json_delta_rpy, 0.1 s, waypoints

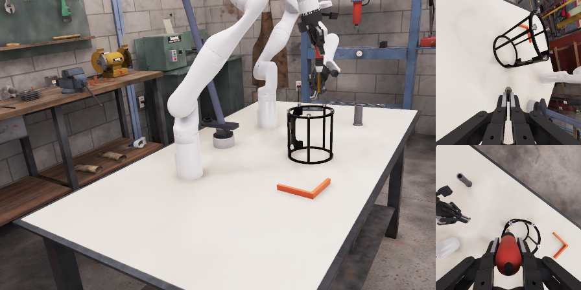R 409 102 417, 21 15 -97, 60 -80 0, 31. L 321 289 192, 2 -77 -63, -36 -60 72, 4. Camera 917 -1345 588, -54 77 -34, 83 55 -8

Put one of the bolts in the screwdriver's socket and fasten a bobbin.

{"right": {"position": {"x": 0.5, "y": -0.5, "z": 0.9}, "rotation": {"roll": 0.1, "pitch": 0.3, "yaw": -0.2}, "grip": 0.02}, "left": {"position": {"x": 36.0, "y": -108.2, "z": 40.0}, "rotation": {"roll": -13.3, "pitch": -51.1, "yaw": -19.9}, "grip": 0.00}}
